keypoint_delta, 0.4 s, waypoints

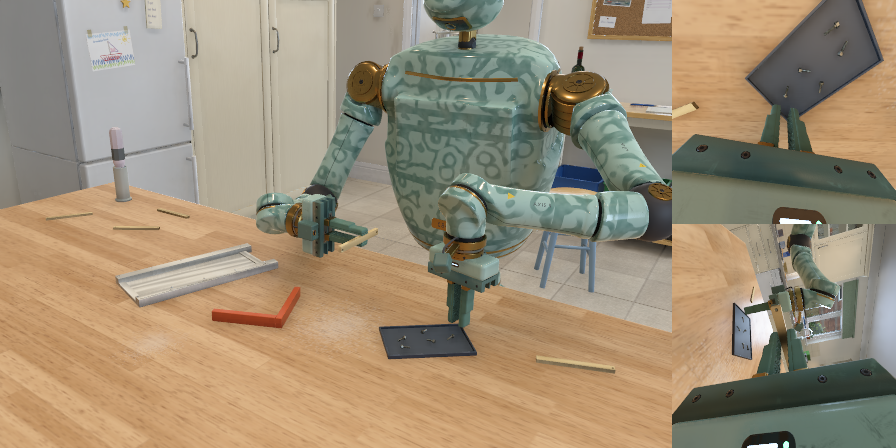R 47 386 1018, 81 1 -59, 1 -100 -1, 11. L 216 489 901, 1 100 1, -67 0 74, 12. Base. Camera 1286, 0 33 94, 100 -1 0

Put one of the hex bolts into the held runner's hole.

R500500500500489500500511500 L471516473540493534540493534 B500500500
